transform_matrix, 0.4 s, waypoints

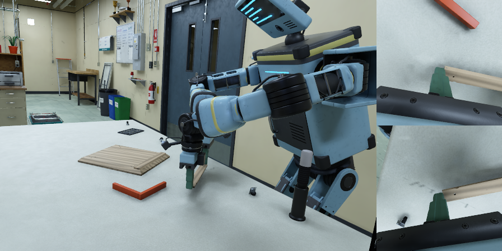R 394 -63 42, 1 1 -100, 47 88 1, 0. L 513 159 44, -1 0 -100, -46 -89 1, 0. Base. Camera 735 977 419, -24 -95 -20, -97 23 6
right matrix: -0.884 0.467 0.006 0.394 0.467 0.884 0.012 -0.063 0.000 0.013 -1.000 0.042; gripper: 0.000
left matrix: 0.888 -0.460 -0.014 0.513 -0.460 -0.888 0.000 0.159 -0.012 0.007 -1.000 0.044; gripper: 0.000
base: 0.000 0.000 0.000

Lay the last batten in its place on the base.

right matrix: -0.827 0.562 0.020 0.434 0.562 0.826 0.034 0.007 0.002 0.039 -0.999 0.064
left matrix: 0.827 -0.562 -0.025 0.568 -0.562 -0.827 -0.022 0.201 -0.008 0.033 -0.999 0.063
